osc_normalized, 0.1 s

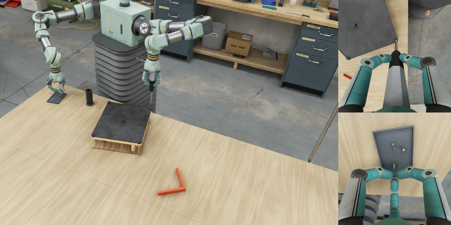R 472 -137 34, 0 0 -100, -18 -98 0, 10, tips 0 -13 133, 11 6 133, -11 6 132. L 266 434 263, 2 -2 -100, -77 -64 0, 22, tips 0 20 145, 12 -8 146, -19 -12 146. Base. Camera 1357 1321 1162, -65 -45 -61, -61 79 8

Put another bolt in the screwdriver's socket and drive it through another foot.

[0.002, -0.001, 0.000, -0.004, 0.004, -0.005, 0.87, 0.000, 0.000, 0.000, 0.000, 0.000, 0.000, 0.000, 0.000, 0.000, 0.000, 0.000, 0.000, 0.000, 0.000, 0.000, 0.90, 0.000, 0.000, 0.000, 0.000, 0.000, 0.000, 0.000, 0.000, 0.000, 0.000, 0.000, 0.000]
